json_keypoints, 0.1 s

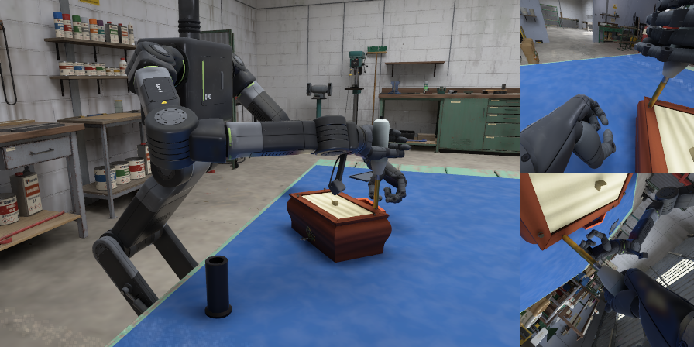R 627 -140 237, 92 39 -9, -40 90 -19, 0, tips 18 65 117, 21 78 126, 5 42 121, -12 59 120, -28 66 108. L 582 -42 80, -18 -65 -74, -96 26 0, 1, tips 17 -35 106, 18 -59 108, 7 -44 74, -10 -40 66, -21 -39 59. Base. Camera 638 -1066 401, -35 91 -24, 93 36 -1
{"right": {"points": [516.8, -186.0, 247.9, 630.9, -148.7, 238.7, 623.0, -130.8, 234.9], "thumb": [18.1, 64.5, 116.8], "index": [21.2, 78.3, 125.6], "middle": [5.0, 41.9, 121.2], "ring": [-12.5, 59.4, 120.1], "little": [-27.6, 66.4, 108.4]}, "left": {"points": [603.4, 35.1, 169.3, 572.0, -39.6, 80.1, 592.7, -45.2, 80.2], "thumb": [17.3, -34.8, 106.2], "index": [18.3, -58.9, 107.5], "middle": [6.7, -43.6, 73.8], "ring": [-10.0, -40.2, 66.0], "little": [-20.9, -39.4, 59.4]}, "base": [0.0, 0.0, 0.000]}

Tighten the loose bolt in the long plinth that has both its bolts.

{"right": {"points": [517.9, -185.1, 248.2, 631.9, -147.7, 238.2, 624.0, -129.8, 234.4], "thumb": [19.0, 85.6, 103.0], "index": [21.3, 73.3, 125.6], "middle": [5.0, 34.8, 118.0], "ring": [-12.3, 59.8, 119.9], "little": [-27.4, 66.3, 108.4]}, "left": {"points": [603.3, 35.1, 169.4, 572.0, -39.5, 80.2, 592.7, -45.2, 80.2], "index": [18.2, -59.4, 107.2], "middle": [6.6, -43.8, 73.6], "ring": [-10.0, -40.2, 65.6], "little": [-20.7, -39.4, 59.5]}}
